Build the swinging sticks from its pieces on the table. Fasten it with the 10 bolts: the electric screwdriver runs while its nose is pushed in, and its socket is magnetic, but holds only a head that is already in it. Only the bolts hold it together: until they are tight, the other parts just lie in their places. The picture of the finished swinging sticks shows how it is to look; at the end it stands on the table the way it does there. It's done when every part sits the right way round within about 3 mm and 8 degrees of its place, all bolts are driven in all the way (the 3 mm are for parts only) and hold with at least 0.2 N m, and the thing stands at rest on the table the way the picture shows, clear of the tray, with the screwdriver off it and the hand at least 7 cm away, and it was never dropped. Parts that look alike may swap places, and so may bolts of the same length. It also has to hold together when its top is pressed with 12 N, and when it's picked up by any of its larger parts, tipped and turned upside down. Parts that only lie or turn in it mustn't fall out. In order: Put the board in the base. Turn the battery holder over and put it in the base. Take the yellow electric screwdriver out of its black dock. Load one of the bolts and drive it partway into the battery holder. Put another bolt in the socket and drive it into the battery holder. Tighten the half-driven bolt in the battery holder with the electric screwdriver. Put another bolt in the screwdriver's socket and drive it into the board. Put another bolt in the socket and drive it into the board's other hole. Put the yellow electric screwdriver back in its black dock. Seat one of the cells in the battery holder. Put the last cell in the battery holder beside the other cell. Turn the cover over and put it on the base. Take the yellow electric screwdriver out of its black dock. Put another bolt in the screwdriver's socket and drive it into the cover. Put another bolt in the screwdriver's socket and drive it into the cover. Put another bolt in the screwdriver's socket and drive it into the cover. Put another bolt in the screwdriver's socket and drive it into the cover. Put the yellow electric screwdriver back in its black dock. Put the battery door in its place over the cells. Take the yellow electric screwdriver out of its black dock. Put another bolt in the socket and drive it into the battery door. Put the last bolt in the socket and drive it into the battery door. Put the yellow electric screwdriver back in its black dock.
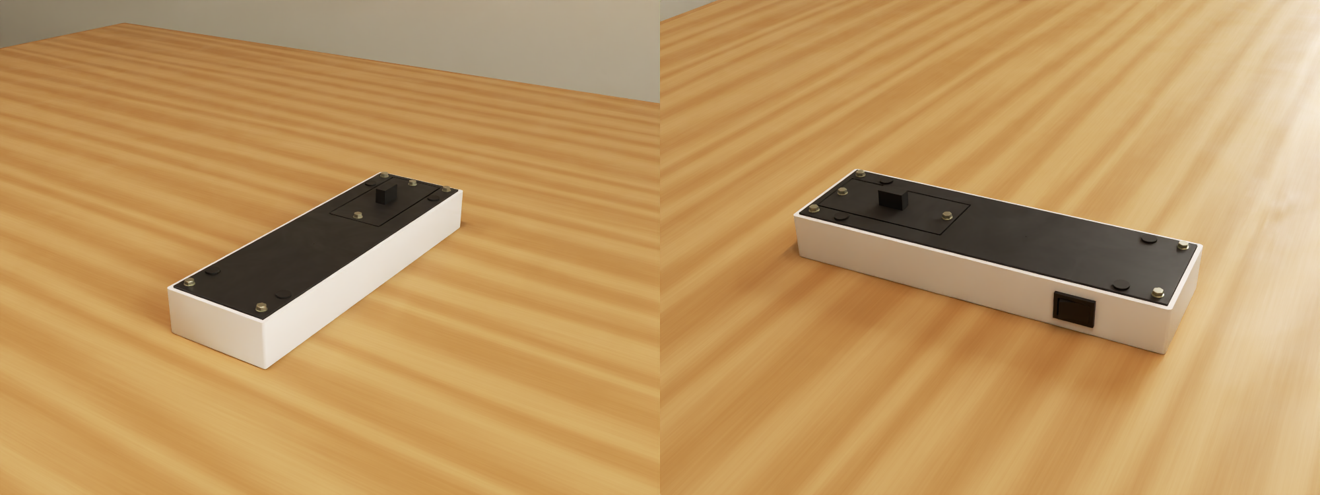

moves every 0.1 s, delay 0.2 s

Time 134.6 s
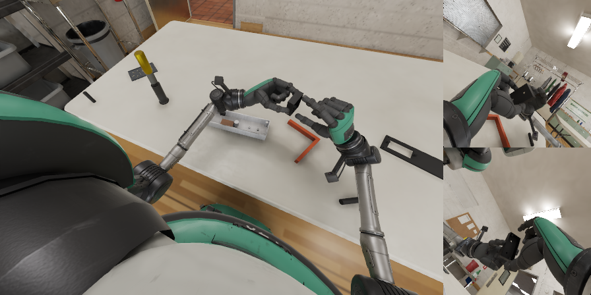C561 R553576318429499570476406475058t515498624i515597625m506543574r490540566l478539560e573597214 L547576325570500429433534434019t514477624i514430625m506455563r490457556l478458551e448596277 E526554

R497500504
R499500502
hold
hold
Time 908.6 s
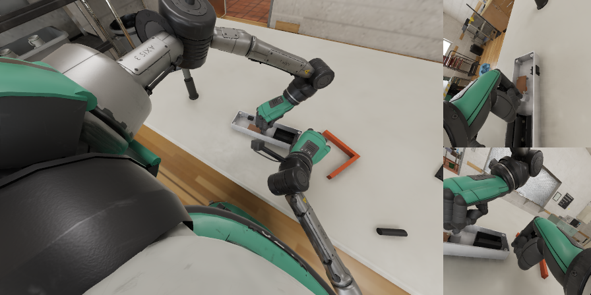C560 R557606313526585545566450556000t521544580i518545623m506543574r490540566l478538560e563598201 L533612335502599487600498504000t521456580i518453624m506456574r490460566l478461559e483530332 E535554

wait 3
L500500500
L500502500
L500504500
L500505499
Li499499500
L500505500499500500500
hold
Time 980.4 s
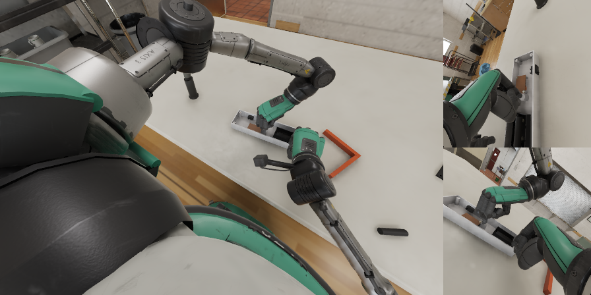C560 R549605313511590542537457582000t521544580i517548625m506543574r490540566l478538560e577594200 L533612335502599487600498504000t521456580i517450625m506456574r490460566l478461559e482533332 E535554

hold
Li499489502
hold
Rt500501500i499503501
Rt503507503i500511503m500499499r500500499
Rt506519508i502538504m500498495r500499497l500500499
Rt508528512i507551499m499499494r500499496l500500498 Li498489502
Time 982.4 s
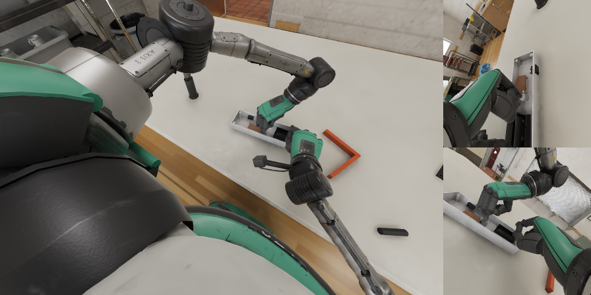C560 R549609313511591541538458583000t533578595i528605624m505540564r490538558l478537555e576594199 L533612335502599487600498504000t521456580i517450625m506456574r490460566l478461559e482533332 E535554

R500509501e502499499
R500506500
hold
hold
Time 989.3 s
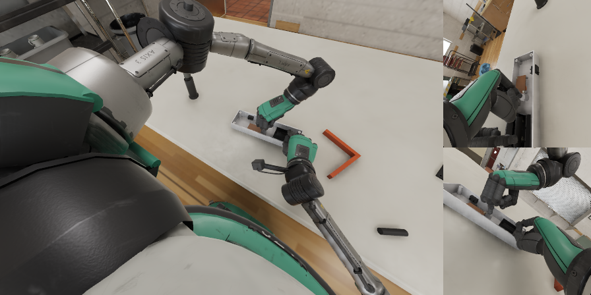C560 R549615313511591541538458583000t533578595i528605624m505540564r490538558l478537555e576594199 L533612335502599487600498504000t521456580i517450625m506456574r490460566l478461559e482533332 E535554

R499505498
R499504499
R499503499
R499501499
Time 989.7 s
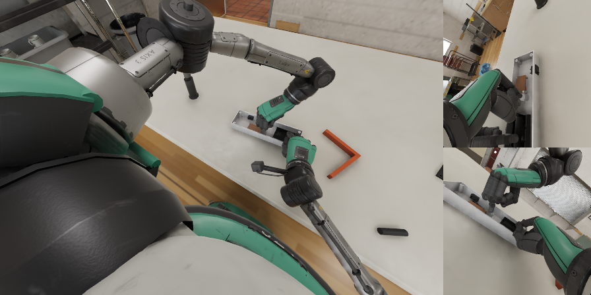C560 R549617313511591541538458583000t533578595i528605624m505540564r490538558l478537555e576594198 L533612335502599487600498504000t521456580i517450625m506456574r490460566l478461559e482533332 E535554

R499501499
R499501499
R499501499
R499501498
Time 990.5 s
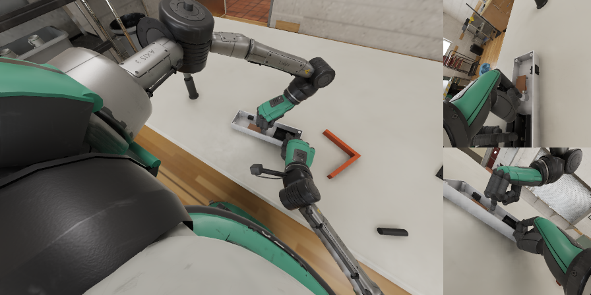C560 R548618311511591541538458583000t533578595i528606624m505540564r490538558l478537555e575594196 L533612335502599487600498504000t521456580i517450625m506456574r490460566l478461559e482533332 E535554

hold
Ri500501499
Ri500499501
hold
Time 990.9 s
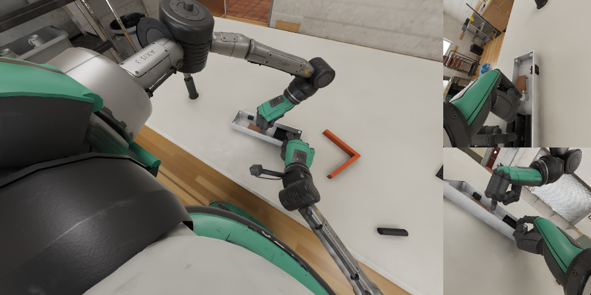C560 R548618311511591541538458583000t533578595i529611620m505540564r490538558l478537555e575594196 L533612335502599487600498504000t521456580i517450625m506456574r490460566l478461559e482533332 E535554

hold
hold
hold
hold
hold
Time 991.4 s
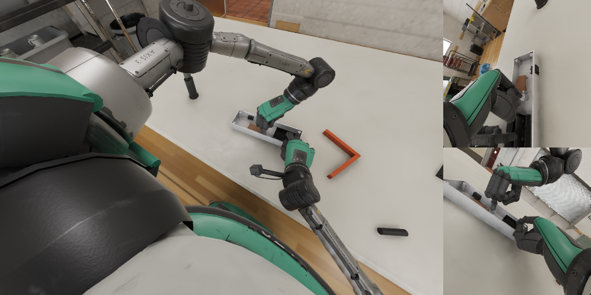C560 R548618311511591541538458583000t533578595i529610621m505540564r490538558l478537555e575594196 L533612335502599487600498504000t521456580i517450625m506456574r490460566l478461559e482533332 E535554

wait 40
R500500501
R501500502
R501501503
R502502503
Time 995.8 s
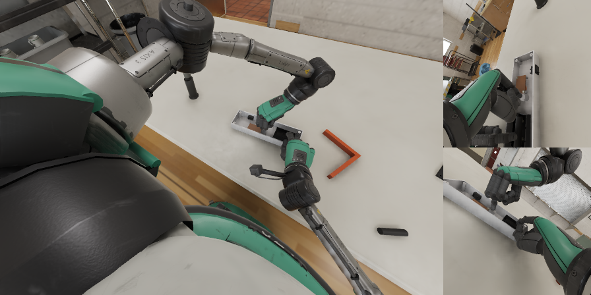C560 R548618311511591541538458583000t533578595i529610621m505540564r490538558l478537555e575594196 L533612335502599487600498504000t521456580i517450625m506456574r490460566l478461559e482533332 E535554

R501502502
hold
R499501500
R499502499
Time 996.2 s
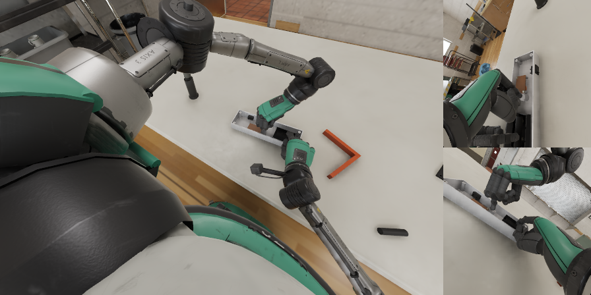C560 R549618312511591541538458583000t533578595i529610621m505540564r490538558l478537555e575594197 L533612335502599487600498504000t521456580i517450625m506456574r490460566l478461559e482533332 E535554

hold
R500502499
R499501499
R499501498
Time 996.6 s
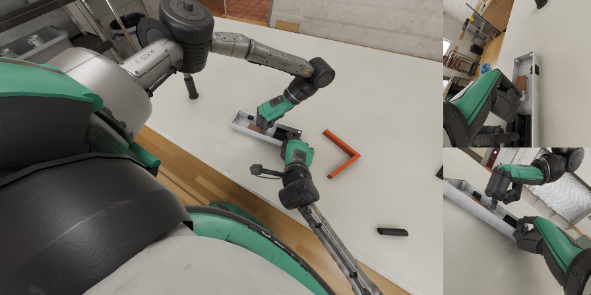C560 R548619312511591541538458583000t533578595i529610621m505540564r490538558l478537555e575594196 L533612335502599487600498504000t521456580i517450625m506456574r490460566l478461559e482533332 E535554

R499501499i499499500
hold
hold
hold
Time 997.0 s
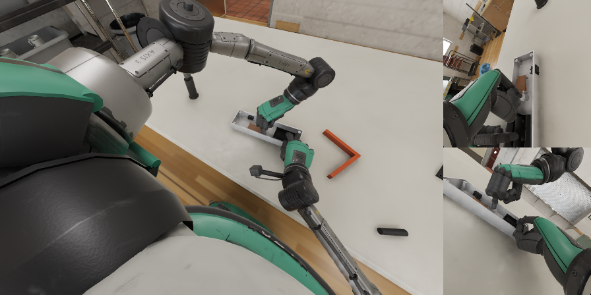C560 R548619311511591541538458583000t533578595i529611621m505540564r490538558l478537555e575594196 L533612335502599487600498504000t521456580i517450625m506456574r490460566l478461559e482533332 E535554

Ri500498501
hold
hold
Ri499497502
hold
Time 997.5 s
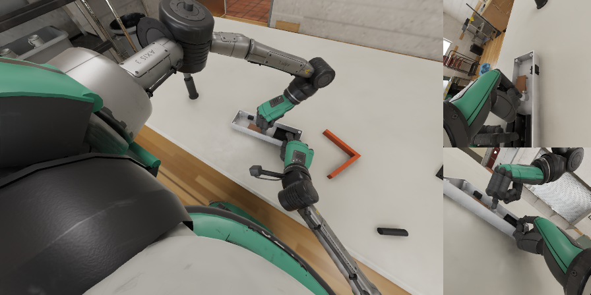C560 R548619311511591541537458583000t533578595i529611621m505540564r490538558l478537555e575594196 L533612335502599487600498504000t521456580i517450625m506456574r490460566l478461559e482533332 E535554

hold
hold
hold
hold
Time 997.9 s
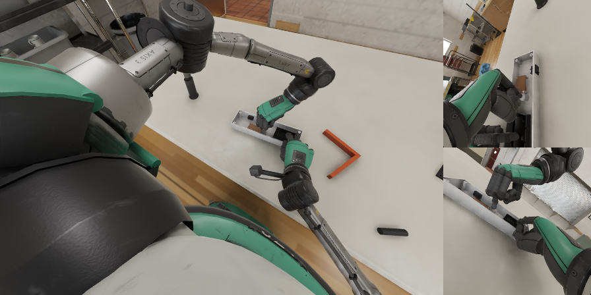C560 R548619311511590541537458583000t533578595i529611622m505540564r490538558l478537555e575594196 L533612335502599487600498504000t521456580i517450625m506456574r490460566l478461559e482533332 E535554

Ri500497501
Li499490502
Ri500497500
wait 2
Ri500497501
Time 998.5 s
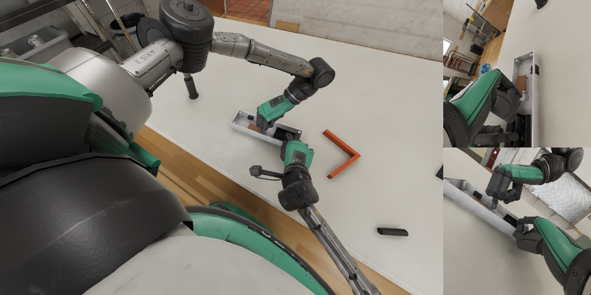C560 R548619311511590541537458583000t533578595i529611621m505540564r490538558l478537555e575594196 L533612335502599487600498504000t521456580i517450625m506456574r490460566l478461559e482533332 E535554

hold
Ri499496501
Li498490502
hold
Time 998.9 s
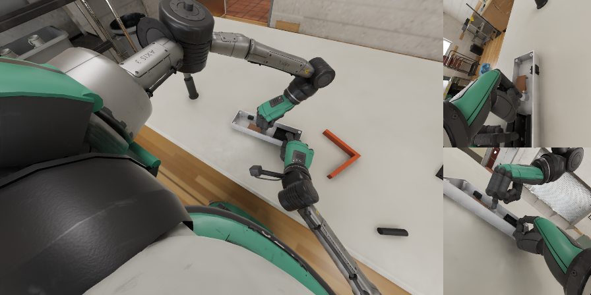C560 R548619311511590541538458583000t533578595i529610621m505540564r490538558l478537555e575594196 L533612335502599487600498504000t521456580i517450625m506456574r490460566l478461559e482533332 E535554

Ri499495502
hold
hold
Ri499496502
Ri499497502
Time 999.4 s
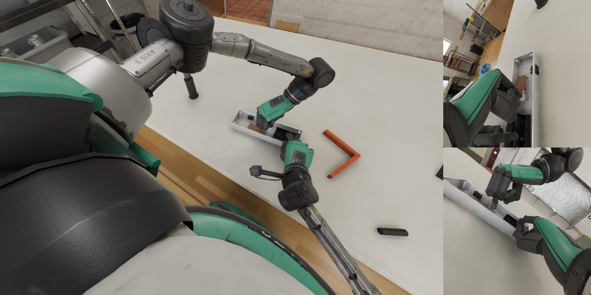C560 R548619311511590541537458583000t533578595i529609621m505540564r490538558l478537555e575594196 L533612335502599487600498504000t521456580i517450625m506456574r490460566l478461559e482533332 E535554

hold
Ri500498501
hold
hold
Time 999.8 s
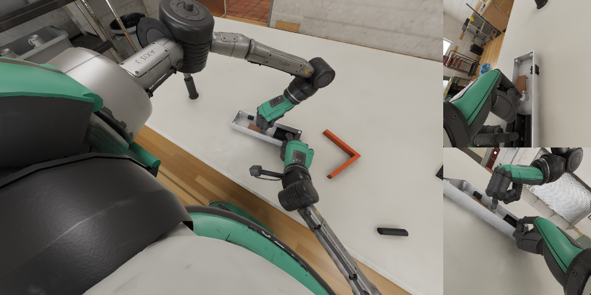C560 R548619311511590541537458582000t533578595i528610622m505540564r490538558l478537555e575594196 L533612335502599487600498504000t521456580i517450625m506456574r490460566l478461559e482533332 E535554

hold
hold
hold
hold
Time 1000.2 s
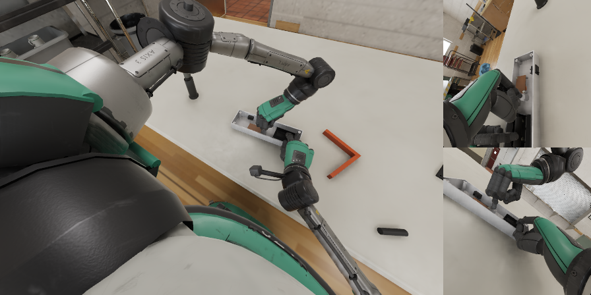C560 R548619311511590541538458582000t533578595i529610622m505540564r490538558l478537555e575594196 L533612335502599487600498504000t521456580i517450625m506456574r490460566l478461559e482533332 E535554

hold
hold
Ri500498500
hold
Ri500497501
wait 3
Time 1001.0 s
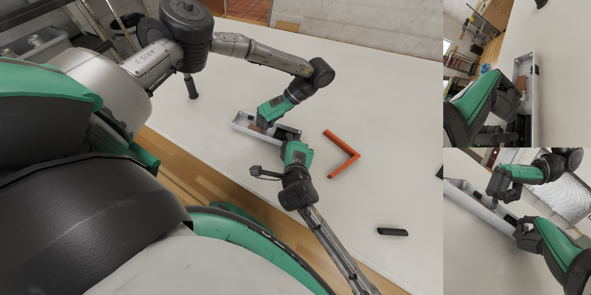C560 R548619311511590541538458583000t533578595i529610621m505540564r490538558l478537555e575594196 L533612335502599487600498504000t521456580i517450625m506456574r490460566l478461559e482533332 E535554

hold
Ri499497501
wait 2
Ri499497501
hold
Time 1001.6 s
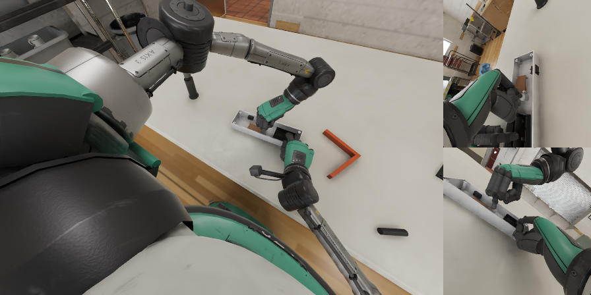C560 R548619311511590541538458583000t533578595i529610621m505540564r490538558l478537555e575594196 L533612335502599487600498504000t521456580i517450625m506456574r490460566l478461559e482533332 E535554

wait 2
R500501500i500496501
R500501499
R499501498
hold
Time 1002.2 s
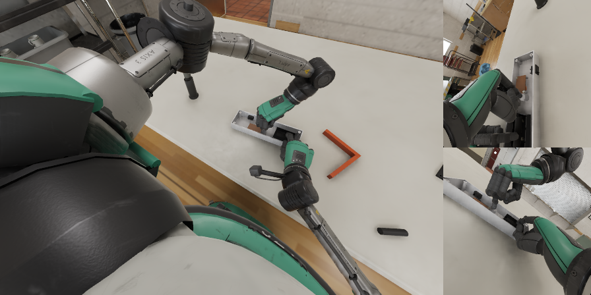C560 R548619311511590541537458583000t533578595i529610621m505540564r490538558l478537555e575594196 L533612335502599487600498504000t521456580i517450625m506456574r490460566l478461559e482533332 E535554

R499501499
R499501499i499496502
R499501498
hold
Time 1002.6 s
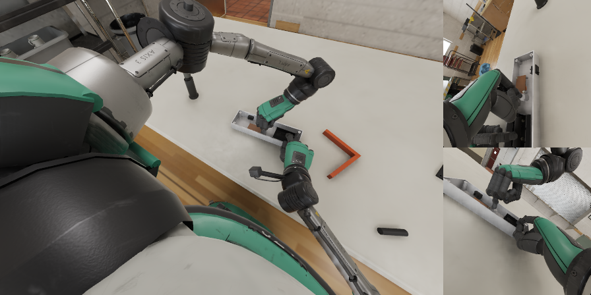C560 R548619310511590541538458582000t533578595i529610621m505540564r490538558l478537555e575594195 L533612335502599487600498504000t521456580i517450625m506456574r490460566l478461559e482533332 E535554

hold
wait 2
Ri499494502
hold
hold
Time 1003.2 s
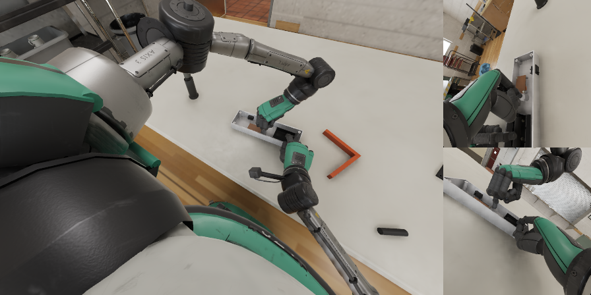C560 R548619310511590541538458583000t533578595i529611621m505540564r490538558l478537555e575594195 L533612335502599487600498504000t521456580i517450625m506456574r490460566l478461559e482533332 E535554

hold
hold
Ri499494502
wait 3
Ri500494502
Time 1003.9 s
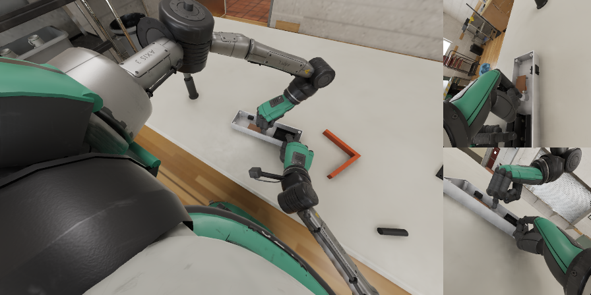C560 R548619310511590541538458582000t533578595i529610621m505540564r490538558l478537555e575594195 L533612335502599487600498504000t521456580i517450625m506456574r490460566l478461559e482533332 E535554

hold
Ri499493502
hold
hold
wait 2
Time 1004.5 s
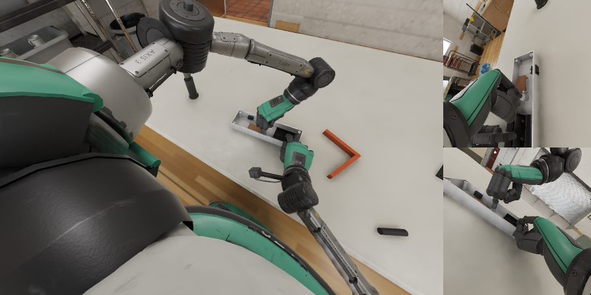C560 R548619310511590541538458582000t533578595i529610621m505540564r490538558l478537555e575594195 L533612335502599487600498504000t521456580i517450625m506456574r490460566l478461559e482533332 E535554

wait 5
Ri499494503
hold
hold
Ri500495502
hold
hold
Ri500496501
hold
hold
Ri499495501
Ri499494502
hold
Ri499494502
hold
hold
hold
hold
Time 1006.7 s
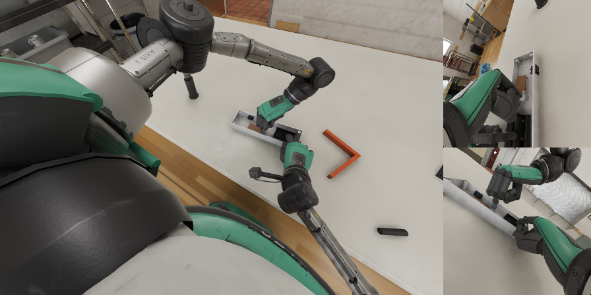C560 R548619310511590541538458582000t533578595i529610621m505540564r490538558l478537555e575594195 L533612335502599487600498504000t521456580i517450625m506456574r490460566l478461559e482533332 E535554

hold
hold
hold
hold
Ri499494502
hold
hold
Li499489502
hold
hold
hold
hold
Li498489502
R499501499
hold
hold
hold
hold
hold
hold
hold
hold
Ri500494502
hold
hold
hold
hold
hold
Ri499494502
hold
hold
hold
hold
hold
hold
Li498490502
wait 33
R499502499
hold
hold
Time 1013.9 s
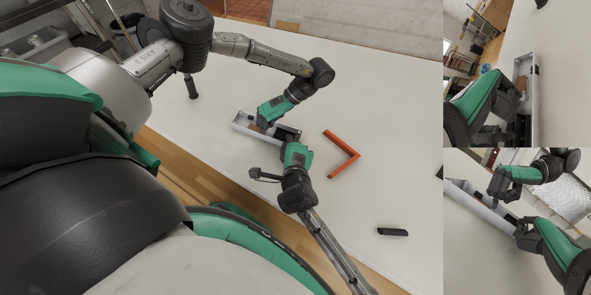C560 R548619310511590541538458582000t533578595i529610621m505540564r490538558l478537555e575594194 L533612335502599487600498504000t521456580i517450625m506456574r490460566l478461559e482533332 E535554

hold
hold
hold
hold
hold
hold
Ri500494502
hold
hold
hold
hold
hold
Ri499494502
hold
hold
hold
hold
hold
hold
hold
hold
hold
hold
hold
hold
hold
hold
hold
hold
hold
Li499489502
hold
hold
hold
hold
Li498489502
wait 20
Ri499493503
hold
hold
Ri500495502
R499502500i499494502
